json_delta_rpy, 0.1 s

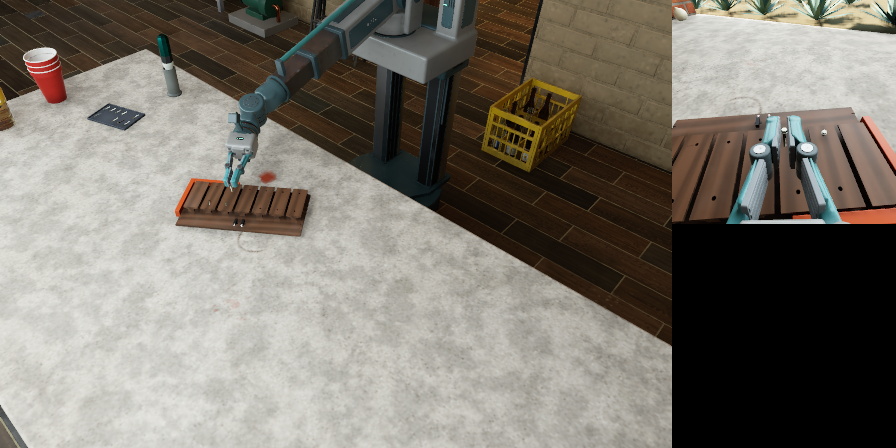R 868 175 77, 79 54 -28, 56 -83 -1, 6. Base. Camera 1465 1122 936, -52 -51 -68, -70 72 0

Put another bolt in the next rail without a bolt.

{"arm": {"position": {"x": -0.1, "y": 5.8, "z": -5.8}, "rotation": {"roll": 0.3, "pitch": -0.6, "yaw": -0.1}, "grip": 0.00}}
